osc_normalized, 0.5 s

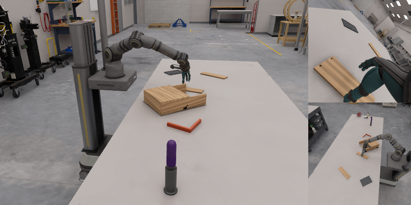R 568 33 59, 0 0 -100, 29 96 0, 76, tips 13 -5 104, 18 83 105, 4 84 105. Base. Camera 652 -1613 607, -17 90 -40, 98 18 -1

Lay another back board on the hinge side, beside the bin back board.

[0.003, -0.010, -0.225, -0.001, 0.001, 0.014, -0.89, 0.000, 0.000, 0.000, 0.000, 0.000, 0.000, 0.000, 0.000, 0.000, 0.000, 0.000, 0.000]
